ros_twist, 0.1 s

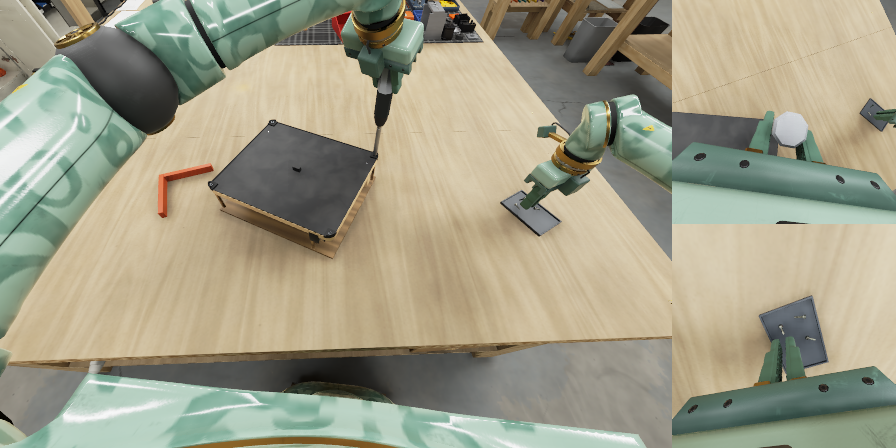R 583 -409 799, 0 0 -100, 47 -88 0, 7. L 659 -43 1019, 45 -23 -86, -45 -89 0, 28. Base. Camera 170 6 1277, 55 5 -84, 9 -100 0

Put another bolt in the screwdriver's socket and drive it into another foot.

right_twist: {linear: {x: 0.010, y: 0.008, z: -0.045}, angular: {x: 0.00, y: 0.01, z: 0.16}}
right_gripper: {position: 0.009}
left_twist: {linear: {x: 0.000, y: 0.000, z: 0.000}, angular: {x: 0.00, y: 0.00, z: 0.00}}
left_gripper: {position: 0.000}
cmd_vel: {linear: {x: 0.000, y: 0.000}, angular: {z: 0.00}}
